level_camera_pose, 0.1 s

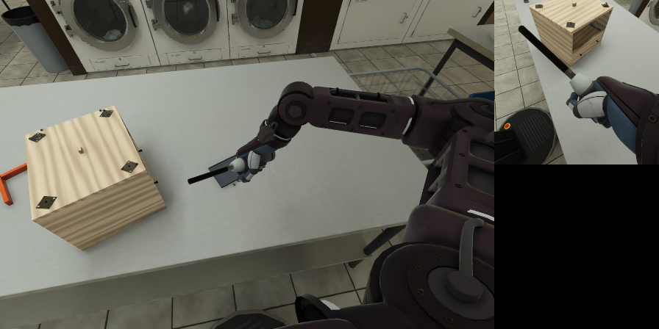R 4 431 288, -2 82 -57, -74 37 57, 0, tips 29 53 86, 16 30 59, 5 29 59, -8 25 55, -18 25 53. Base. Head -26 51. Camera 646, 0 78 62, 100 0 0
R501608322498582443426537557000t500500500i500500500m500500500r500500500l500500500 B500500500 E500500

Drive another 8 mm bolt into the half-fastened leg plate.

R502613322491572431441552562000t499502499i500509487m499509491r499510491l500509487 E501500
